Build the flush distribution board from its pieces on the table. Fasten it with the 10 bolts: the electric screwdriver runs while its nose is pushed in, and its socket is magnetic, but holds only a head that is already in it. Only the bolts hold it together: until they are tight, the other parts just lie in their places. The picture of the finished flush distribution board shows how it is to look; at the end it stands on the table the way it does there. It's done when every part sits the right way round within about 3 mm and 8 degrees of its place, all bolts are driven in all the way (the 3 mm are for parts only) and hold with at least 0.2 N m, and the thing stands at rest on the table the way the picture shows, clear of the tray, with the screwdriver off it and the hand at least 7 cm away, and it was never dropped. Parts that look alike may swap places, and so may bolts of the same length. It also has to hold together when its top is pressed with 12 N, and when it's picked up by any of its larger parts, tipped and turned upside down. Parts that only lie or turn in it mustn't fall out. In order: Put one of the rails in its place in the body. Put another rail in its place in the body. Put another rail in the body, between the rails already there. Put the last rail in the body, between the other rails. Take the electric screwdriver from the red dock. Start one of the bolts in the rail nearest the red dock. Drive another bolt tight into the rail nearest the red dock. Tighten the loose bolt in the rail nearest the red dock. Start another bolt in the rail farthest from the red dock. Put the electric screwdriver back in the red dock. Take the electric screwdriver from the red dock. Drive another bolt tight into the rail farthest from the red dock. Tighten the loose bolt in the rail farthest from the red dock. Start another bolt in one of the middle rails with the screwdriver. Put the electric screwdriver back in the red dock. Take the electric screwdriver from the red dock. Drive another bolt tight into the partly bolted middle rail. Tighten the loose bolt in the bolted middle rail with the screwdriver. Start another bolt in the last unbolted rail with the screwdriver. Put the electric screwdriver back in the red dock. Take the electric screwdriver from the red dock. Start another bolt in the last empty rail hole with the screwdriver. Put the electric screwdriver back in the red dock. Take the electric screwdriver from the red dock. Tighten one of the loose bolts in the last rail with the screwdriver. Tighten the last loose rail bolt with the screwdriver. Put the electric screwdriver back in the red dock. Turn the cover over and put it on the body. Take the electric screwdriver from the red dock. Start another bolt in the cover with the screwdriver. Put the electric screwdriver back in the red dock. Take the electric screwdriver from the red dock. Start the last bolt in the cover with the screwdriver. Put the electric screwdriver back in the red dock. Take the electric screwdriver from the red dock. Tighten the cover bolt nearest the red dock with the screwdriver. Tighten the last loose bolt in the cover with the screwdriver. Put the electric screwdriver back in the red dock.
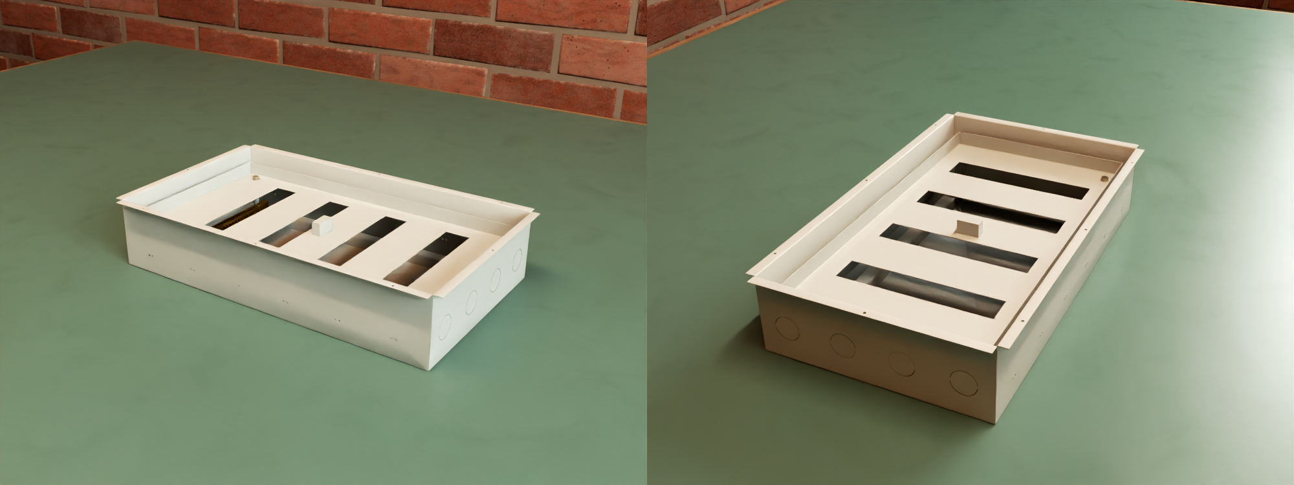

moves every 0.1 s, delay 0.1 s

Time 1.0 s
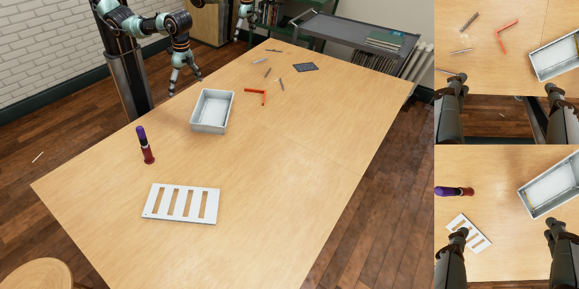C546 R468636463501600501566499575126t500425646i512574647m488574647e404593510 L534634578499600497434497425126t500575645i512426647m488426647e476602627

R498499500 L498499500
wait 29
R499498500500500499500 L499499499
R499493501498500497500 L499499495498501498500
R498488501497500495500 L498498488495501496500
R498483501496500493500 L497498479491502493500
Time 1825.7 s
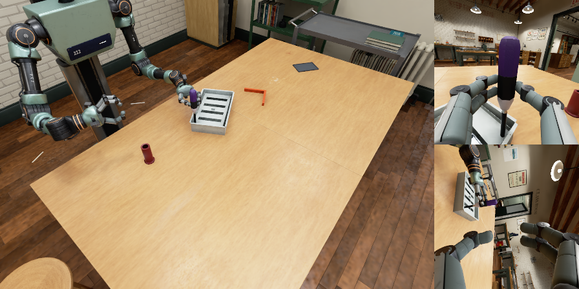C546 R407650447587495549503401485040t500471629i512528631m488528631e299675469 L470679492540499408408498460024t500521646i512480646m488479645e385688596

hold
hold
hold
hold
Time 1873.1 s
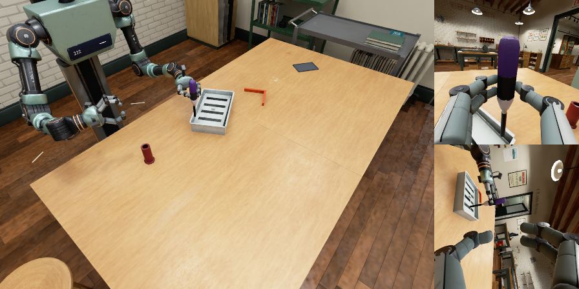C546 R407650447587495549503401485040t500471629i512528631m488528631e298675469 L470666491541499409409498459024t500520646i512479646m488479646e386687594

hold
hold
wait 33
L499498501500502500500
L499498501500505500500
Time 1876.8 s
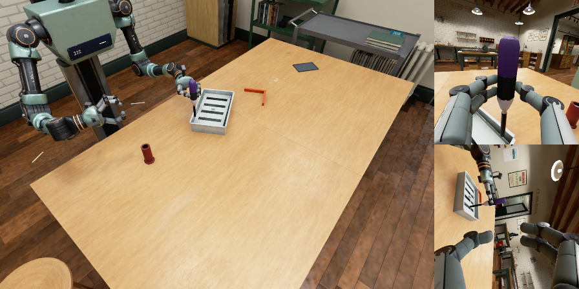C546 R407650447587495549503401485040t500471629i512528631m488528631e298675469 L470666491541499409409498459024t500520646i512479646m488479646e386687594

L501499502499508499500
L501499503499512499500
L502499503500517500500
L502499502500520500500
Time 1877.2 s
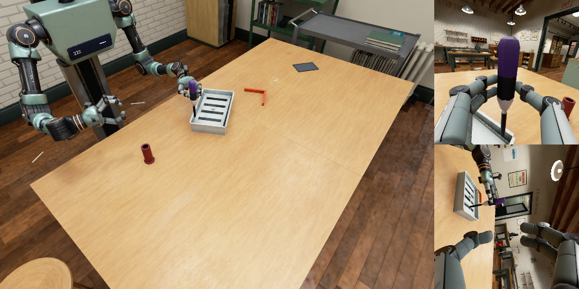C546 R407650447587495549503401485040t500471629i512528631m488528631e298675469 L470666492530498405405498470024t500520646i512479646m488479646e393686597

L503498502499521500500
L503497502499521500500
L502497501500520500500
L502498501500521500500
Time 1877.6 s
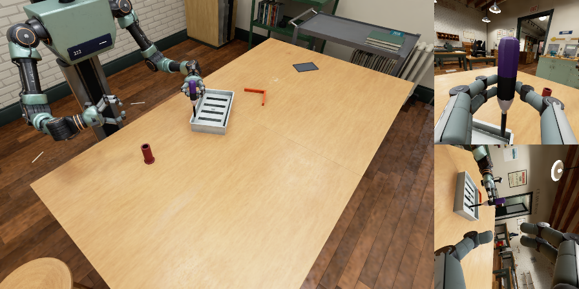C546 R407650447587495549503401485040t500471629i512528631m488528631e298675469 L471667492499498400400498501024t500520646i512479646m488479646e408680599

L502498501500519500500
L502497500500516500500
L501498500500512500500
L500498500500508500500
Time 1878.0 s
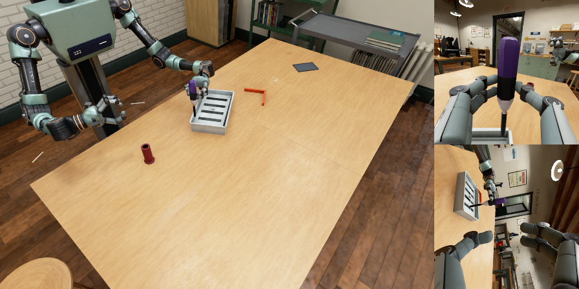C546 R407650447587495549503401485040t500471629i512528631m488528631e298675469 L471667492471498404404498529024t500520646i512479646m488479646e421671592

L499498501500505500500
hold
hold
hold
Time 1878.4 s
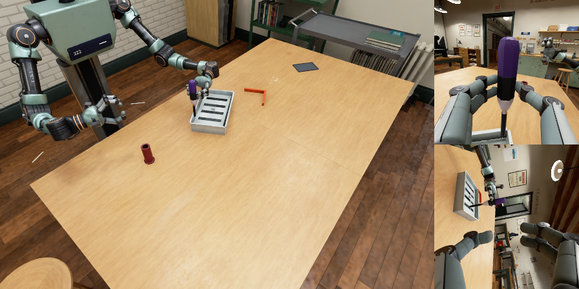C546 R407650447587495549503401485040t500471629i512528631m488528631e298675469 L471666492463498407407498537024t500520646i512479646m488479646e424668588

hold
hold
hold
hold
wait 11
